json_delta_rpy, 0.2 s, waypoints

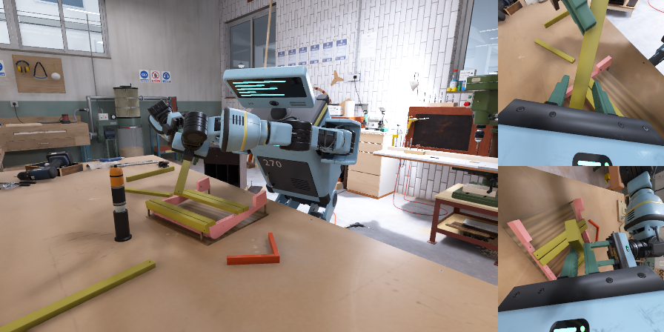R 496 -193 1005, 2 82 -57, 19 55 81, 12. L 564 -124 961, -42 -69 -59, -68 67 -30, 44. Base. Camera 1213 629 1153, -78 -58 -22, -60 80 0

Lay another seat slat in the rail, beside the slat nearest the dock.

{"right": {"position": {"x": 0.0, "y": -0.2, "z": 0.3}, "rotation": {"roll": 0.1, "pitch": -0.1, "yaw": 0.0}, "grip": 0.01}, "left": {"position": {"x": 0.1, "y": 0.0, "z": 0.0}, "rotation": {"roll": 0.1, "pitch": 0.5, "yaw": 0.0}, "grip": 0.03}}
